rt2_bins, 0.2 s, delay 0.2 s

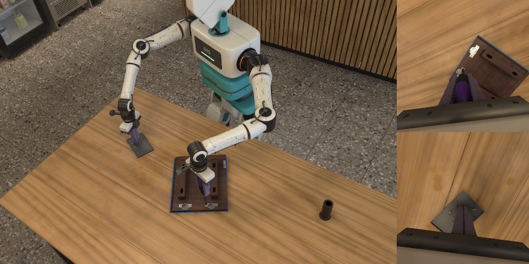R 577 -114 15, 0 0 -100, -86 -51 0, 1. L 533 439 141, -1 0 -100, 5 -100 0, 31. Base. Camera 974 1223 1479, -34 -59 -74, -80 59 -10

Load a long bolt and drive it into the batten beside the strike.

0 128 128 130 128 128 128 255 128 128 128 128 128 128 208 128 128 128
